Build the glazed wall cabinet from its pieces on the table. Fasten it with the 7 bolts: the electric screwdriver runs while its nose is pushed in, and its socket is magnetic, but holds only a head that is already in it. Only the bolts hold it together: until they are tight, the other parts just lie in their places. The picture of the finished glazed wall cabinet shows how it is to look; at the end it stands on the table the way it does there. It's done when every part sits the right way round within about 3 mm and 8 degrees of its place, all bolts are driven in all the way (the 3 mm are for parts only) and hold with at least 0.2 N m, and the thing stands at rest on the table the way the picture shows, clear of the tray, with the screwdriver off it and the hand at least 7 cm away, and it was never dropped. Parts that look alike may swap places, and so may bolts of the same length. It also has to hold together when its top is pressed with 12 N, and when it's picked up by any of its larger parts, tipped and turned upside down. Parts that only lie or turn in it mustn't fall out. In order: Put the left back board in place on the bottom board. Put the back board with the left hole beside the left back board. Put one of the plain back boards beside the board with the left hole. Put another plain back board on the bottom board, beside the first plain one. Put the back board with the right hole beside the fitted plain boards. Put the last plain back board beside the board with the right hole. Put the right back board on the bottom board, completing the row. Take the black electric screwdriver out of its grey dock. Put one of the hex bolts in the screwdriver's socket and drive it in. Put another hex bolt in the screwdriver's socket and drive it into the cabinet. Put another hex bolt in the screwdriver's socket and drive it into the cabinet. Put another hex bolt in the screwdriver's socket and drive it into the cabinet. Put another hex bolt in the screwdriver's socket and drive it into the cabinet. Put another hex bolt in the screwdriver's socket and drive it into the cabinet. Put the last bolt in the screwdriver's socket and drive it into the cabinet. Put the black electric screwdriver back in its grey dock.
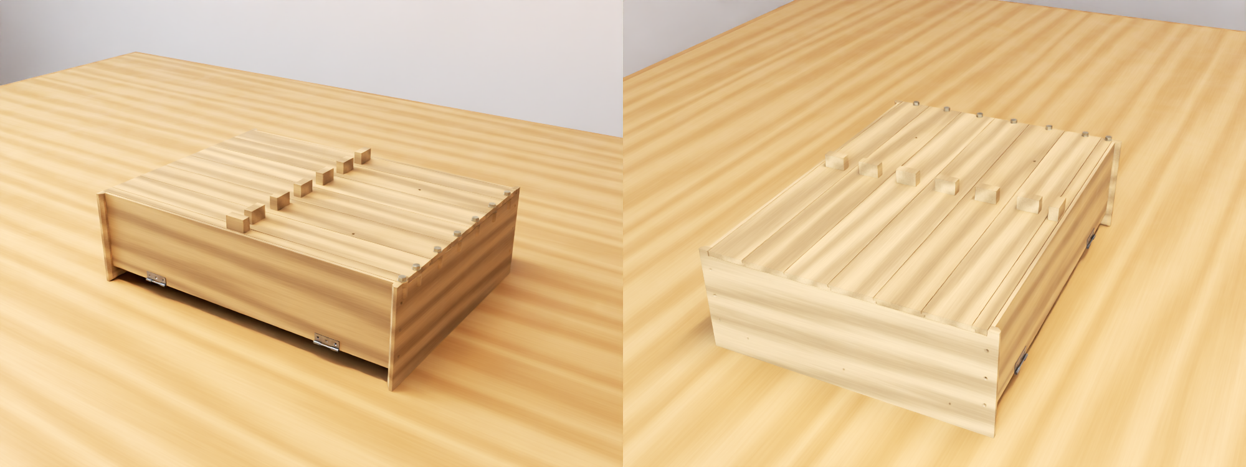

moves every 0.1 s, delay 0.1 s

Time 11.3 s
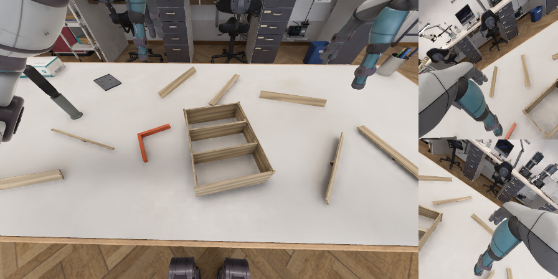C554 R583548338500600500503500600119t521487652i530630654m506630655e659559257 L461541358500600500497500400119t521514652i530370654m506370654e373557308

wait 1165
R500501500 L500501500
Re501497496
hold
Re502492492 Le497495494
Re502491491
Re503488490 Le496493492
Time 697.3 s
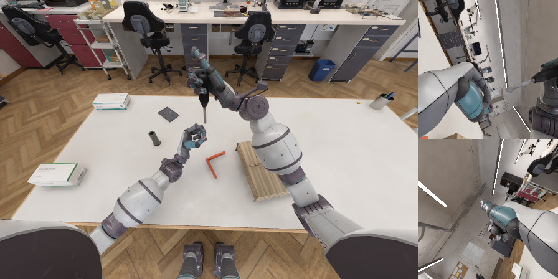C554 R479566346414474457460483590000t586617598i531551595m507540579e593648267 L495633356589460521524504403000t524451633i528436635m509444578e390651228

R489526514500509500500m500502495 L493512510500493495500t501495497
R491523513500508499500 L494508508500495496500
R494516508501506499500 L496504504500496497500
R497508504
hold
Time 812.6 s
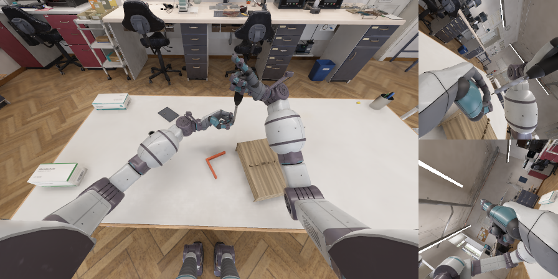C554 R520574354445472421422482561000t586616598i531547592m507537575e586644278 L531634368587496451451496413000t524449633i528436635m509444579e400640283

hold
hold
hold
hold
hold
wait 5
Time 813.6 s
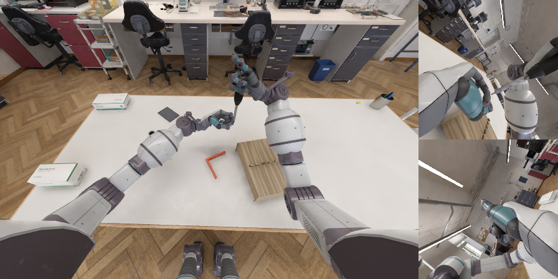C554 R520574354445472421422482561000t586616598i531547592m507537575e586644278 L531634368587496451451496413000t524449633i528436635m509444579e400640283

hold
hold
hold
hold
hold
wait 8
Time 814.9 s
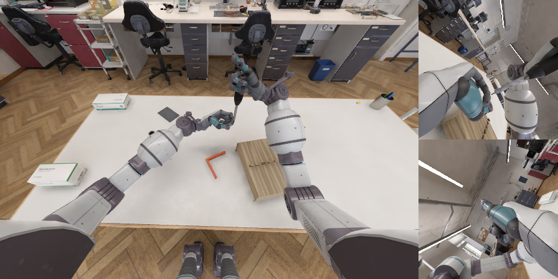C554 R520574354445472421422482561000t586616598i531547592m507537575e586644278 L531634368587496451451496413000t524449633i528436635m509444579e400640283

hold
hold
hold
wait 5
L499500500i500502499
L494500502t500500499i500499500m500501503
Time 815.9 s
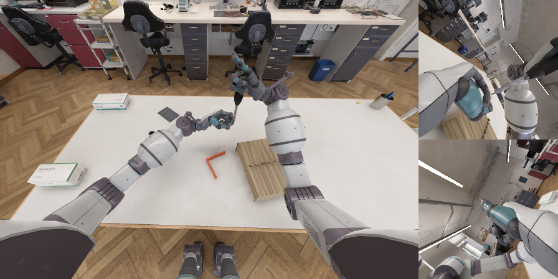C554 R520574354445472421422482561000t586616598i531547592m507537575e586644278 L531634368587496451451496413000t524449633i528436635m509444579e400640283

L489500506t500506500i499493501m500502509
L483501510t500509501i499489501m500499510
R501500500 L480501511t500502501i499497501m499499509
R505505500500501499500 L481503510500498502500t500502500i500498500m499500506
R511512500500502499500 L483504510500497505500t500502500i500498500m500501504
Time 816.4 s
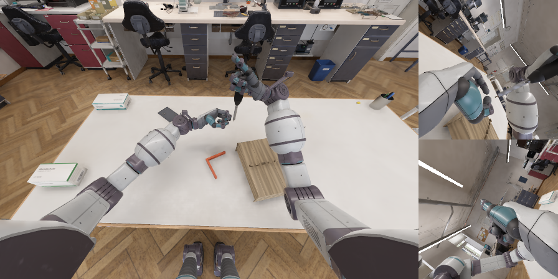C554 R521574354445472421423482561000t586616598i531547592m507537575e587644278 L524635372587496451451496413000t524455634i527428636m508445590e397638283

R519523500501504500500 L478508513499495508500e476484505
R527531502501505500500 L469510517499494511500t500502500
R535539504501506500500 L460514522499492514500
R540541504501506500500 L456515525500491516500
R542544504501507500500 L454518527499490517500
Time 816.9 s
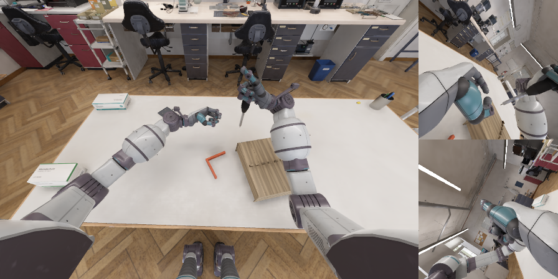C554 R533588355439471426428482567000t586616598i531547592m507537575e592647269 L509640381591511460462487409002t524458633i527425636m509446593e383628285

R540545503501507500500 L455518527499490517500
R535542503501506499500 L456518527499490517500e469464510
R529538502501504499500 L455517527500490518500
R520530502501503499500 L454516527500490518500
R511522501 L454516527499490518500
